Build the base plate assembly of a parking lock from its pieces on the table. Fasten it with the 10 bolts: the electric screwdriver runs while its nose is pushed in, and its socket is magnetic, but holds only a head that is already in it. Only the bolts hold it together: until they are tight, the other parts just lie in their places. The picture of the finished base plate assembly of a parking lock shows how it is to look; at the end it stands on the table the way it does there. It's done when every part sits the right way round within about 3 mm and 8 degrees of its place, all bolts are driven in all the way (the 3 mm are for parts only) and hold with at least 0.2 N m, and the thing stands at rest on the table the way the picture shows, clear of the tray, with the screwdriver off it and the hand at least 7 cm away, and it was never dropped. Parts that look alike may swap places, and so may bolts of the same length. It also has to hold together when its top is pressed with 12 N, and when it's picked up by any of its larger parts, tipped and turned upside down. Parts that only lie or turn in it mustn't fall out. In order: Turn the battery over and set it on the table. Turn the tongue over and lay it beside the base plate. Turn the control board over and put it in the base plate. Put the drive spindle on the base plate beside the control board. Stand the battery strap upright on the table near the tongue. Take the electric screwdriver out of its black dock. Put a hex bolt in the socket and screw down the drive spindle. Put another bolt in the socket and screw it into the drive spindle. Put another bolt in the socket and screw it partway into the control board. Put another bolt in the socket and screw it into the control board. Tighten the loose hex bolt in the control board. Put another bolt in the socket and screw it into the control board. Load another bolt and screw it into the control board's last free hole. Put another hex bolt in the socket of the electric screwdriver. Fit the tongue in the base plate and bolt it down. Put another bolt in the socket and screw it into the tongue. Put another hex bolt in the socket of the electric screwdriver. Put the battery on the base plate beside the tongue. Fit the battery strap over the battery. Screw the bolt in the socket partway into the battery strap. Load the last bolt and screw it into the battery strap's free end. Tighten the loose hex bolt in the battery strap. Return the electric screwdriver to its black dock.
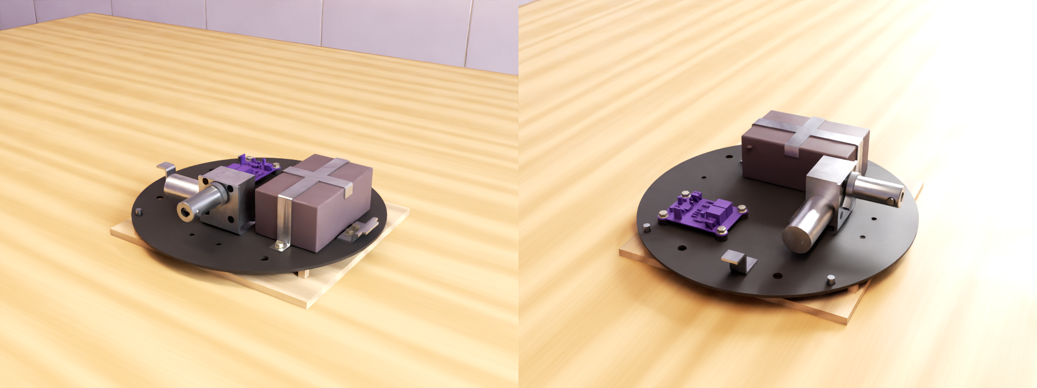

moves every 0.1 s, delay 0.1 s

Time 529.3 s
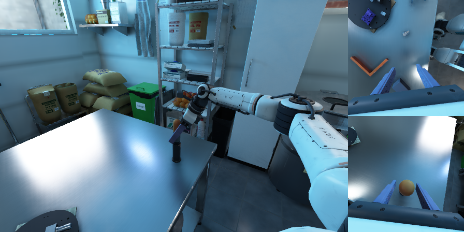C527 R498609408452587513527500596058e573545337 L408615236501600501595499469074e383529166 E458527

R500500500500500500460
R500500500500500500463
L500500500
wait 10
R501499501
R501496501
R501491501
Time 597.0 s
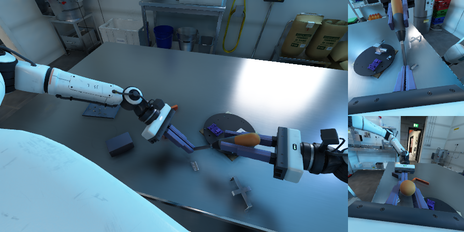C547 R534596317413526541544506590034e614568218 L516623324572562470462500407003e404544324 E533547

hold
hold
R498503499
R500500499
R500500500500500500500 L500500500500500500500
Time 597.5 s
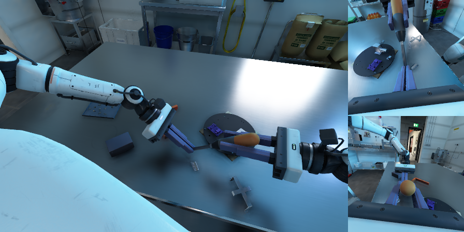C547 R533596317413526542544506589034e614568218 L516623324571563469461499408003e404544324 E533548

hold
hold
hold
hold
L501498499
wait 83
R500500500
hold
hold
hold
hold
hold
hold
hold
hold
hold
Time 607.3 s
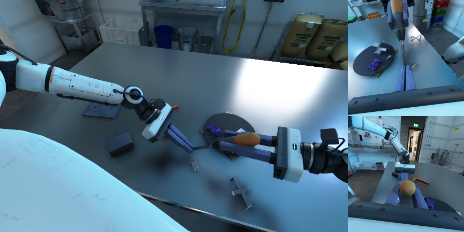C547 R534596317413526541544506589034e614568218 L516624324571563470461499408003e404544324 E533548

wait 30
L501499500500500500514
L501499500500500500507
hold
hold
hold
R501497500 L499500500
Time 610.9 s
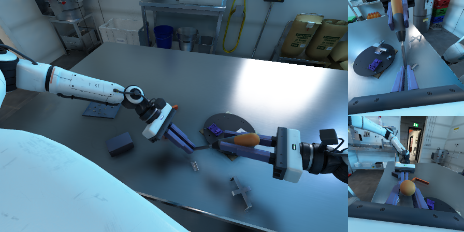C547 R533596317413526542544506589034e614568218 L516623324571563470461499408010e405544324 E533548

R503495499 L498500500
R506490497 L495498502
R509485497 L491495503
R510482501499500497500 L488491505
R510481507497500493500 L485488507501500501500
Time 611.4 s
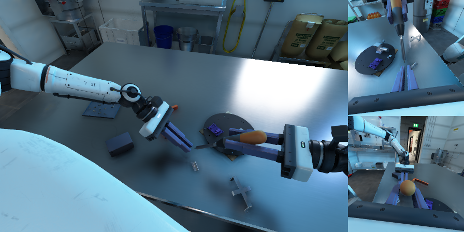C547 R537591317413528541545506589034e616563217 L512621326571564470461500408009e401543322 E533547

R510482518494500487500 L481488510502500503500
R511484530492500481500 L476489514504501505500
R511486539490500477500 L469492519505502507500
R512489542489500475500 L461495522506502509500
R513490541489500475500 L457499524508502511500
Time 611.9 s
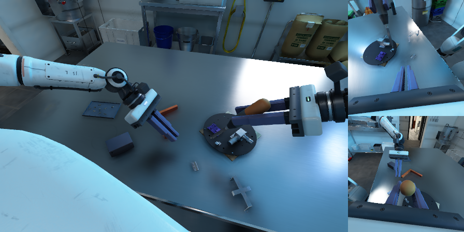C547 R542583331427559534545505589034e614544233 L499616333565572473460502409009e395539317 E533547

R513490539490501476500 L458501526508503512500
R511495532492501479500 L458502527507503512500
R509504522495500485500 L456501528507503511500
R507513511497500491500 L454500527508503512500
R505520502 L454499526508503512500
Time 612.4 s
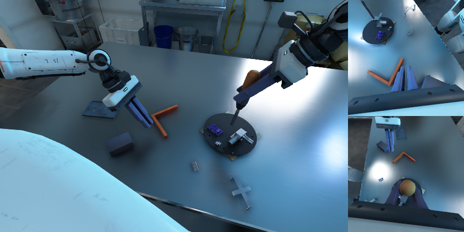C547 R549582347455587522546502589034e592525257 L474617348546587482454506411009e389537312 E533548

R504521497 L454500525507503512500
R504517496500500500500 L455501525507503512500
R503512496 L455502526507503512500
R502507497 L454501527507503512500
R502503499 L454501527507503513500
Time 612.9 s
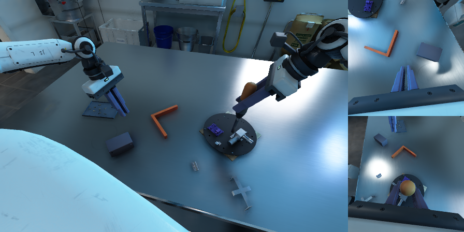C547 R550592346457588521546501589034e592529258 L448617362525597493448507415009e386536309 E533547

L454501527507503513500
L454501527506503512500
L453501527506503512500
L454500527506503513500
L457498526506503513500e503496504
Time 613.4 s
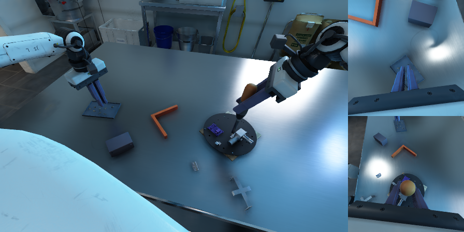C547 R551592346457588521546501589034e592530258 L419618379499600505441503419009e387536309 E533548

L462502522505503511500
L468510518504502509500
L477519513503501507500
L487523508503501504500
L494521503
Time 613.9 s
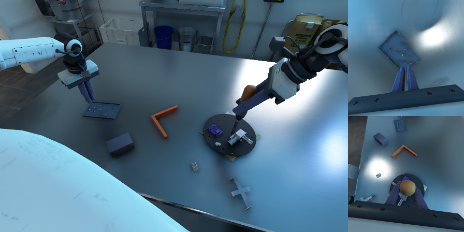C547 R551593346457588521546501589034e592530258 L404625387485598511438499421009e389537311 E533548

L498515501
L500508501
L500503500
hold
hold
hold
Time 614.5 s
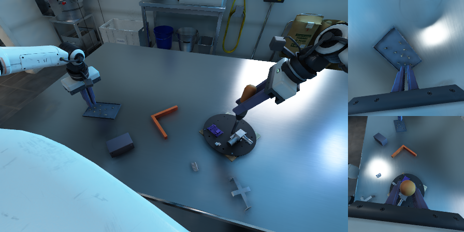C547 R551593346457588521546501589034e592530258 L403631388484598512438500422009e390538313 E533547

hold
hold
hold
hold
hold
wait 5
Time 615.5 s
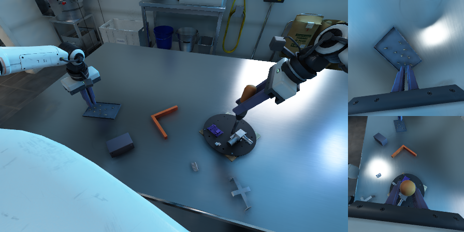C547 R551593346457588521546501589034e592530258 L403631388484598512438500422009e390538313 E533547

hold
hold
hold
hold
hold
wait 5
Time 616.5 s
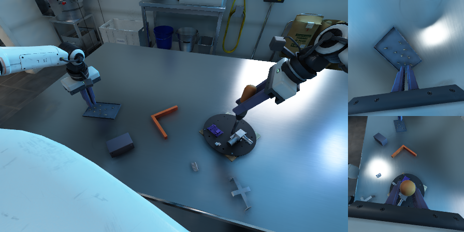C547 R551593346457588521546501589034e592530258 L403631388484598512438500422009e390538313 E533548

hold
hold
hold
hold
hold
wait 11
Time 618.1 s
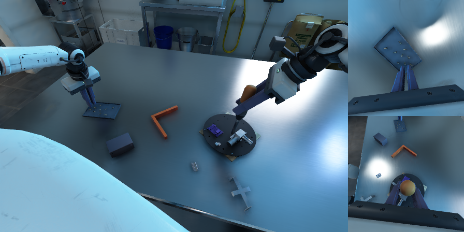C547 R551593346457588521546501589034e592530258 L403631388484598512438500422009e390538313 E533547

hold
hold
hold
hold
hold
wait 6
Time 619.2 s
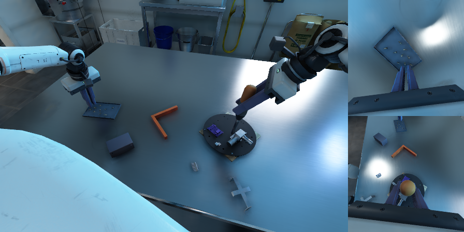C547 R551593346457588521546501589034e592530258 L403631388484598512438500422009e390538313 E533548

hold
hold
hold
hold
hold
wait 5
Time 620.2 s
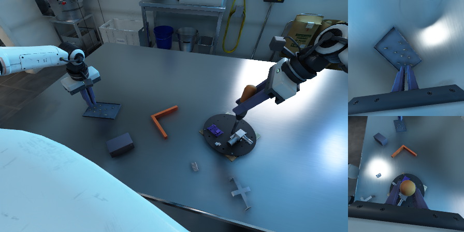C547 R551593346457588521546501589034e592530258 L403631388484598512438500422009e390538313 E533547

hold
hold
hold
hold
hold
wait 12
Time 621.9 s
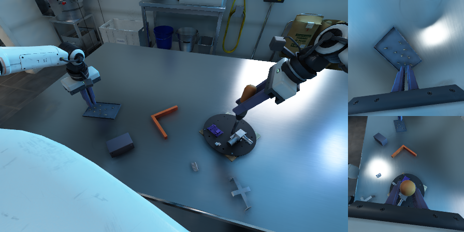C547 R551593346457588521546501589034e592530258 L403631388484598512438500422009e390538313 E533548

hold
hold
hold
hold
hold
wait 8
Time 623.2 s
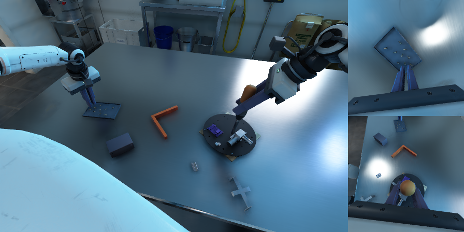C547 R551593346457588521546501589034e592530258 L403631388484598512438500422009e390538313 E533548

hold
hold
hold
hold
hold
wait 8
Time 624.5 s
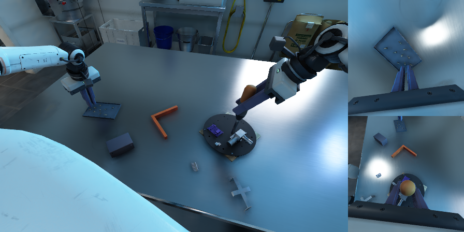C547 R551593346457588521546501589034e592530258 L403631388484598512438500422009e390538313 E533548

hold
hold
hold
hold
hold
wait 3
